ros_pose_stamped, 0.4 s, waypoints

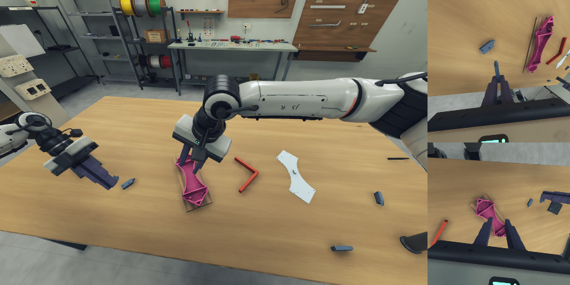R 421 75 201, 14 34 -93, 31 88 37, 36. L 412 361 109, -22 -54 -81, 42 -80 42, 10. Base. Head 0 44. Camera 153 0 558, 72 0 -69, 0 -100 0
right_pose: {position: {x: 0.4206, y: 0.0746, z: 0.2009}, orientation: {x: 0.168, y: 0.968, z: 0.184, w: 0.039}}
right_gripper: {position: 0.0355}
left_pose: {position: {x: 0.4118, y: 0.3606, z: 0.1092}, orientation: {x: 0.935, y: 0.179, z: -0.168, w: 0.256}}
left_gripper: {position: 0.0097}
base: {forward: 0.0000, left: 0.0000, turn_left: 0.000}
head: {pan: -0.002, tilt: 0.766}

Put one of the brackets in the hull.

right_pose: {position: {x: 0.4209, y: 0.0964, z: 0.1665}, orientation: {x: 0.185, y: 0.959, z: 0.210, w: 0.042}}
left_pose: {position: {x: 0.4012, y: 0.2603, z: 0.1240}, orientation: {x: 0.908, y: 0.015, z: -0.161, w: 0.387}}
left_gripper: {position: 0.0000}
base: {forward: -0.0006, left: 0.0000, turn_left: 0.000}
